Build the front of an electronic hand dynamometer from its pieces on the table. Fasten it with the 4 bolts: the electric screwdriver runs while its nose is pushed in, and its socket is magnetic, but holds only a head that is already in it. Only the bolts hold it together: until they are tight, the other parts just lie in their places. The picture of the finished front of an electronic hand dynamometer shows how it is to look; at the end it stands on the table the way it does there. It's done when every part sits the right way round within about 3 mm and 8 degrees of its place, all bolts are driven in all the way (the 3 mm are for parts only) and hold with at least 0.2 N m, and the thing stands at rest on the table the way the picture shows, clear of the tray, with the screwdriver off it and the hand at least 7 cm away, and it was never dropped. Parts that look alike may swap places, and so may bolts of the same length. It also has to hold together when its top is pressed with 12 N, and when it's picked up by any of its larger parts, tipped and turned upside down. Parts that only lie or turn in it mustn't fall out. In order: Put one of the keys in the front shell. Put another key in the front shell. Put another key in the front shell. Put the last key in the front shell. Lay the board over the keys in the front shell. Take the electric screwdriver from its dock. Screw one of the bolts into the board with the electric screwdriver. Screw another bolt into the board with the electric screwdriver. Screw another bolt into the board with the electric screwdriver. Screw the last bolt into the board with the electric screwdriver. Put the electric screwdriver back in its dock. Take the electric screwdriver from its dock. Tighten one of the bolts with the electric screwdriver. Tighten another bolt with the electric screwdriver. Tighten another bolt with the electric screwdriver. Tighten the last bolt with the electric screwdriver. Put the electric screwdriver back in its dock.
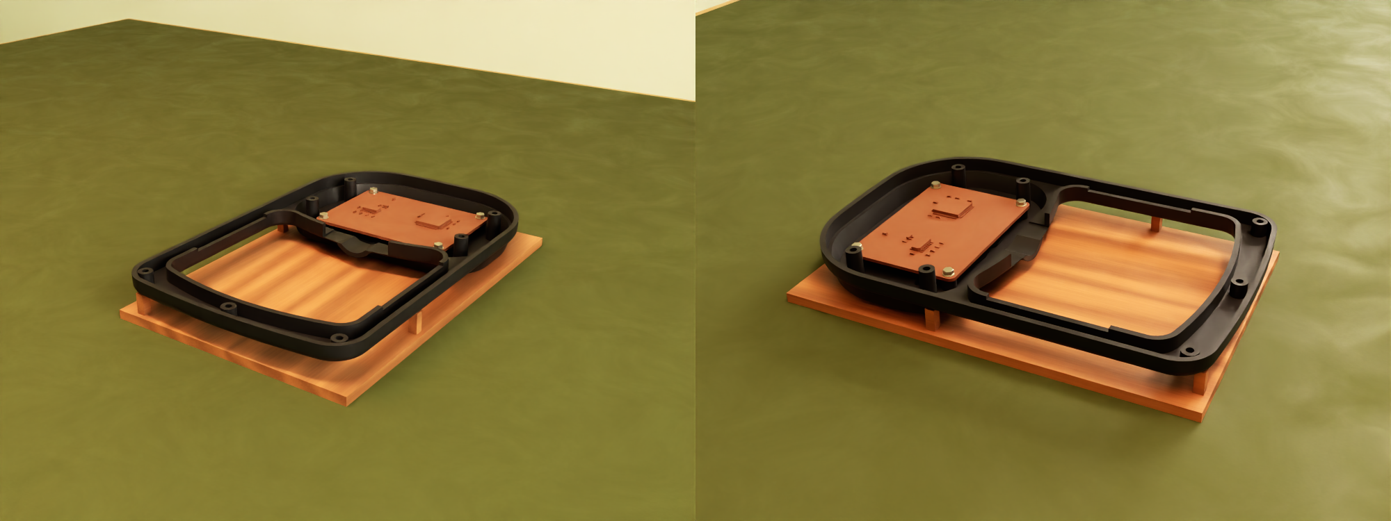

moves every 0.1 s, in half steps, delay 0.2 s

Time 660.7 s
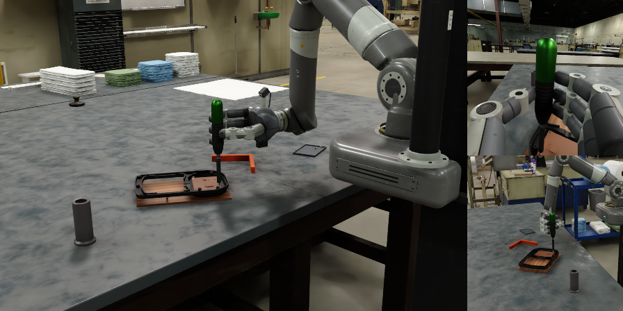C517 R488592595417498444444499583024t500474675i530522678m500522678r470521678e550498607

hold
hold
hold
Rr500487495
hold
hold
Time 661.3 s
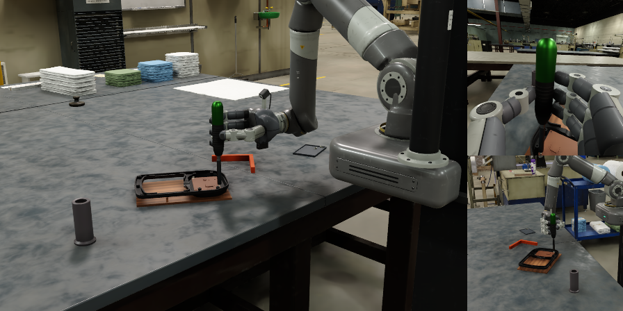C517 R489593595417498444444499583024t500474675i530522678m500522678r470521678e550499607

Rr500488496
hold
hold
hold
R500502500
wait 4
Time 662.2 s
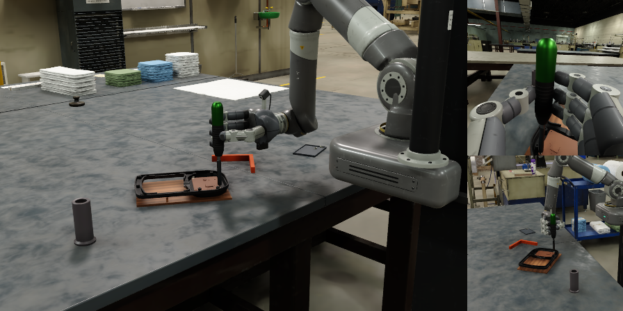C517 R489593595417498444444499583024t500474675i530522678m500521678r470521678e550499608

R498500500
hold
R500500498
hold
R502498500
R504498501
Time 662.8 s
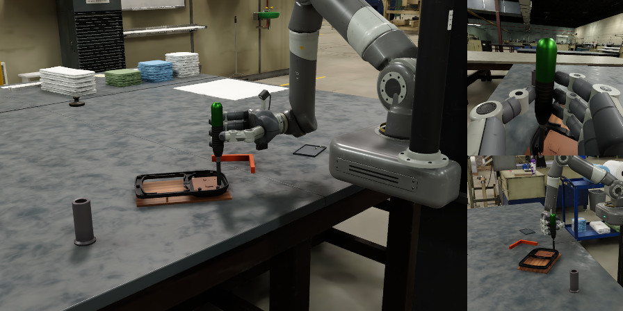C517 R488593595417498444444499583024t500474675i530522678m500521678r470521678e549499608

hold
R500500502
hold
R498500500
hold
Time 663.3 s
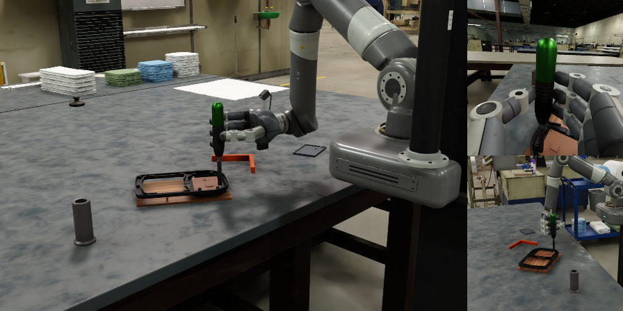C517 R489593595417498444444499583024t500474675i530522678m500521678r470521678e550499608

R498500498
R499500496
R501500496
hold
R504498501
R502498502498500500500
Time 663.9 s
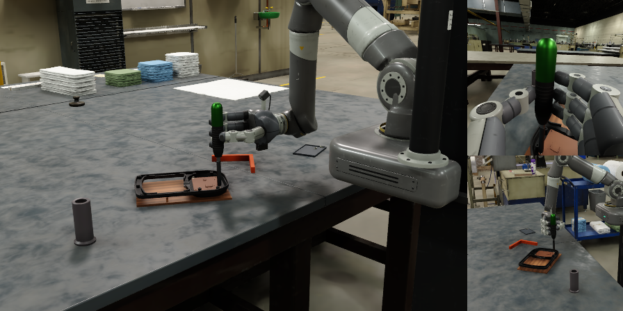C517 R488594594417498444444499583024t500474675i530522678m500521678r470521678e549500608

R498498502
hold
R500500500
hold
R500500500
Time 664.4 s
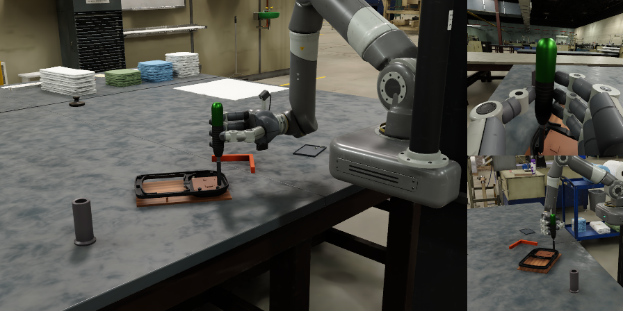C517 R488593595417497444444499583024t500474675i530522678m500521678r470521678e550500608

hold
hold
hold
hold
hold
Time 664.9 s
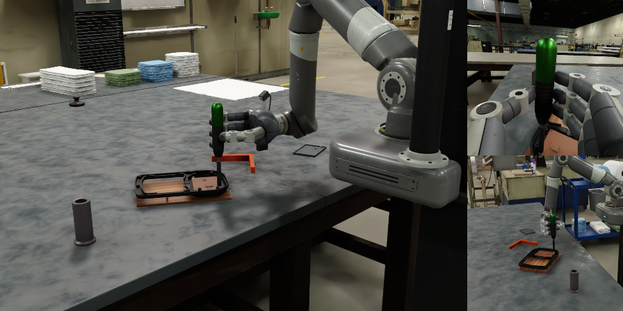C517 R488594595417497444444499583024t500474675i530522678m500521678r470521678e550500608

hold
hold
hold
hold
hold
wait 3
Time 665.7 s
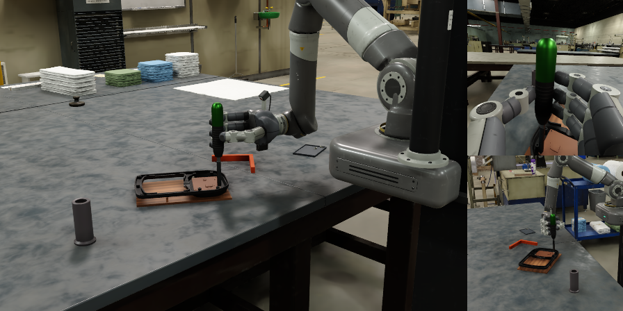C517 R488594595417497444444499583024t500474675i530522678m500521678r470521678e550500608

hold
hold
hold
hold
hold
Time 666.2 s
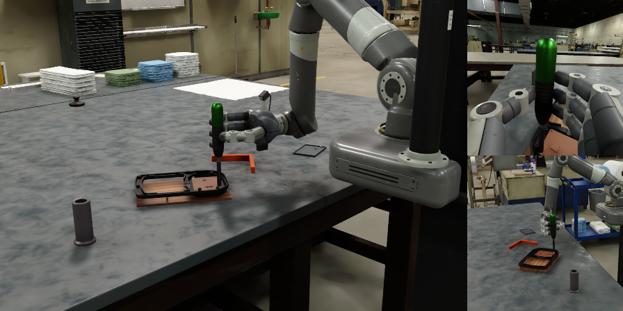C517 R488594595417497444444499583024t500474675i530522678m500521678r470521678e550500608

hold
hold
hold
hold
hold
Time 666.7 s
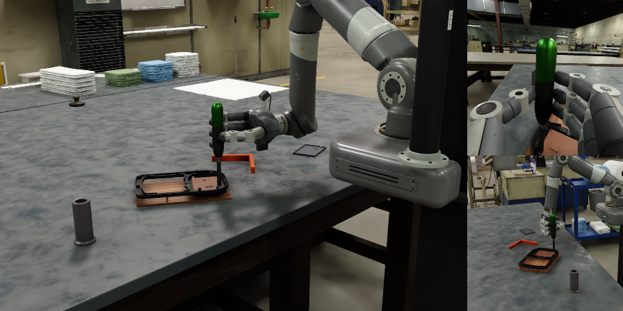C517 R488594595417497444444499583024t500474675i530522678m500521678r470521678e550500608

hold
hold
hold
hold
hold
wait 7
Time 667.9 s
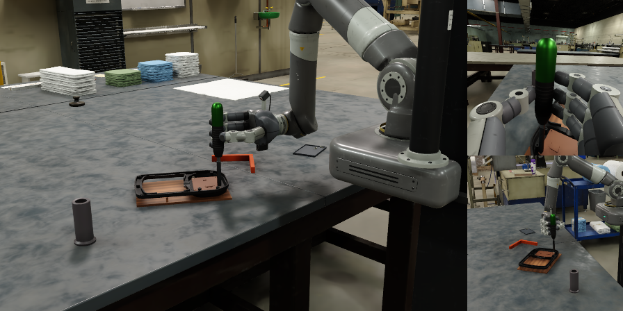C517 R488594595417497444444499583024t500474675i530522678m500521678r470521678e550500608

hold
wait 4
R502500502
R503500503
R503498503
R503498503
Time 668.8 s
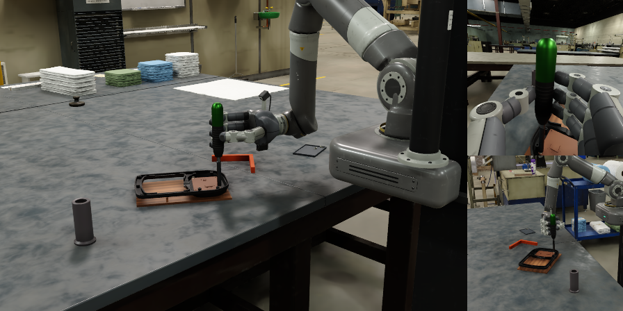C517 R489594595417497444444499583024t500474675i530522678m500521678r470521678e550500608

R505498503
hold
hold
hold
hold
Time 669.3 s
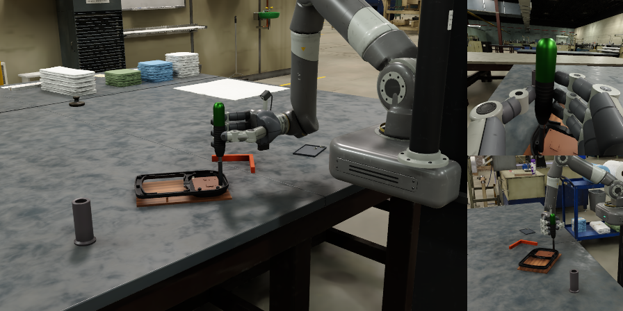C517 R489594596417497444444499583024t500474675i530522678m500521678r470521678e550500609

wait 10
Rt500522492
hold
hold
hold
hold
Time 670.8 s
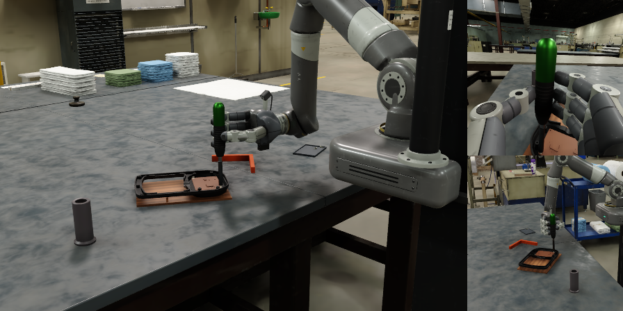C517 R489594596417497444444499583024t500474675i530522678m500521678r470521678e550500609

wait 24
R500500500
hold
R500500500
R500502498
hold
R500500500
hold
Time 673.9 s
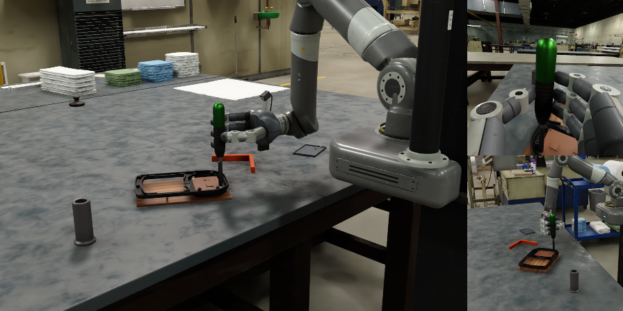C517 R489594596417497444444499583024t500474676i530522678m500521678r470521678e550500609

hold
hold
hold
hold
hold
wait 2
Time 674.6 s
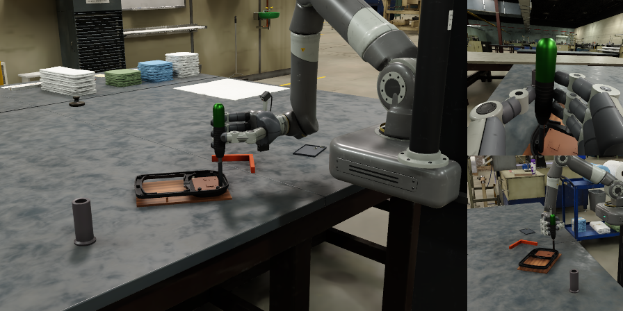C517 R489594596417497444444499583024t500474676i530522678m500521678r470521678e550501609

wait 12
R500500500
hold
R498502500
hold
hold
hold
hold
hold
hold
Rm500488496
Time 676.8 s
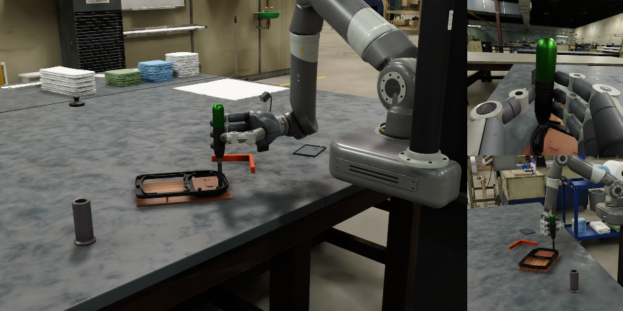C517 R489595596417497444444499583024t500474675i530522678m500521678r470521678e550501609

hold
hold
hold
hold
hold
Rt500522491
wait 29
R500500498
hold
R500498498
R502498498
R502500500
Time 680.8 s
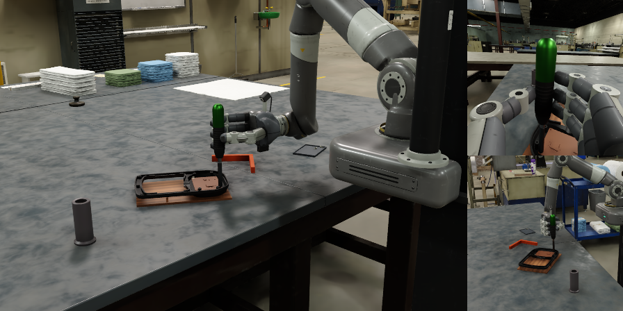C517 R489595596417497444444499583024t500474675i530522678m500521678r470521678e550501609

R503500503
Re496502499
R501500504
R498500502
R498500500
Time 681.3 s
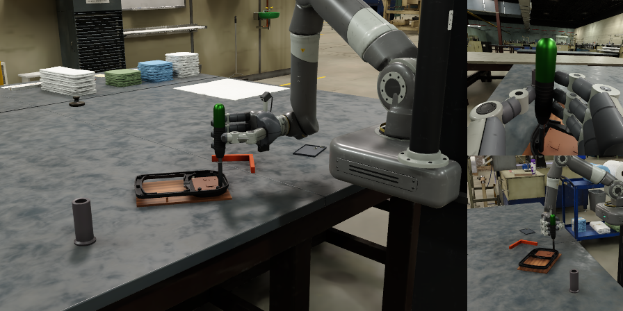C517 R489595596417497444444499583024t500474675i530521678m500521678r470521678e550501609

R498502498
hold
R500502498
R502506498
R502508498i500487495
R502508500
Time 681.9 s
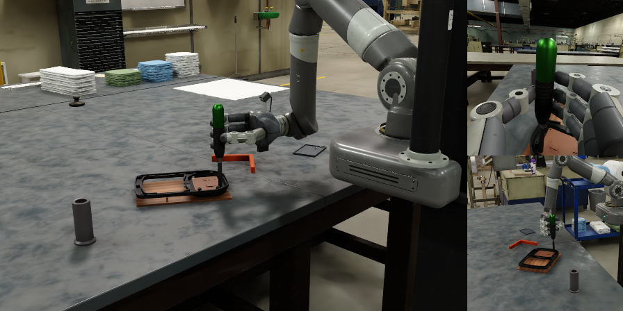C517 R489595596417497444444500583024t500474675i530522678m500521678r470521678e549501609

R500508500
hold
R502506500
hold
hold
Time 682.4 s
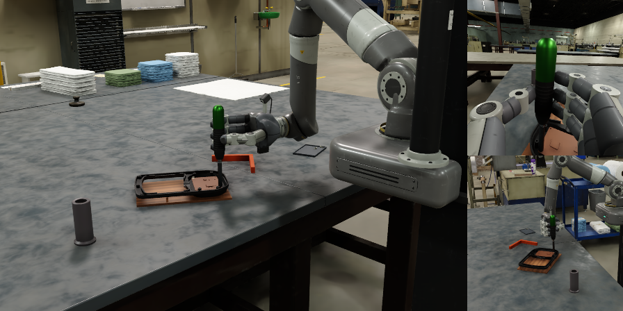C517 R489596596417497444444499583024t500474675i530521678m500521678r470521678e549502610

hold
R500504500
hold
R500504498
hold
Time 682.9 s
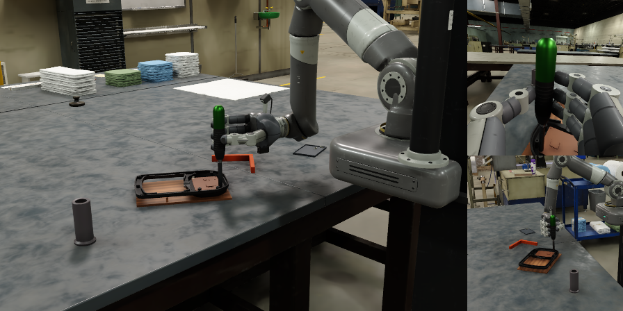C517 R489596596417497444444499583024t500474675i530521678m500521678r470521678e549502610

hold
hold
hold
hold
hold
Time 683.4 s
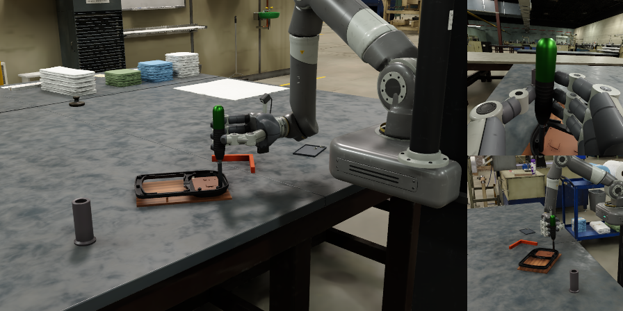C517 R489596596417497444444499583024t500474675i530521678m500521678r470521678e549502610

R500506502
R500504502
R500498500
R502496498
R502498498
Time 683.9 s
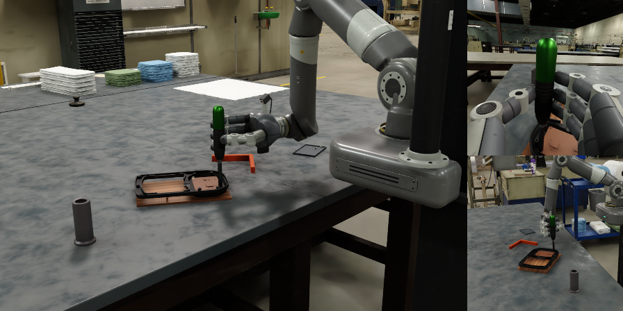C517 R489596596417497444444500583024t500474675i530522678m500521678r470521678e549502610

hold
hold
hold
hold
hold
hold
hold
hold
hold
hold
hold
hold
hold
hold
hold
hold
hold
Ri500488496
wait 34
R497500505498500498500
R494500510493500495500
R489500515488500492500
